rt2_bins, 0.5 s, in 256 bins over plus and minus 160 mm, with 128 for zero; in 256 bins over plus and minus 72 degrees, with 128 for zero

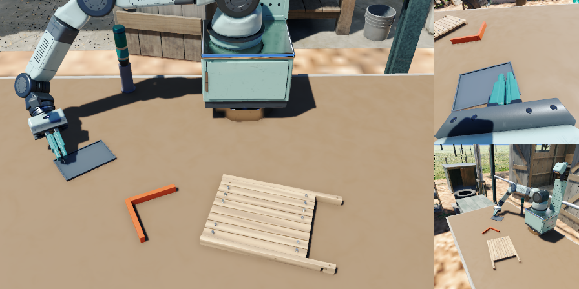R 268 -514 32, 76 43 -49, 50 -87 0, 6. Camera 1209 -91 915, -74 0 -67, 1 100 0

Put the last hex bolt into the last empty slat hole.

0 139 174 161 119 143 144 255
